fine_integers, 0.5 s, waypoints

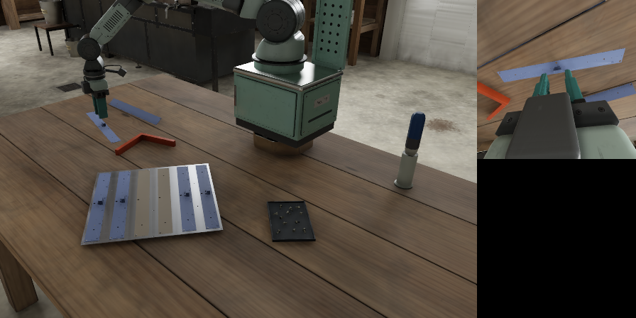R 341 -520 52, 0 0 -100, -23 -97 0, 34. Camera 975 748 609, -63 -61 -48, -70 72 0
34149,-52028,5157,31209,-3574,54,3366

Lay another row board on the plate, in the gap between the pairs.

33700,-52168,1552,31212,-3551,49,3366
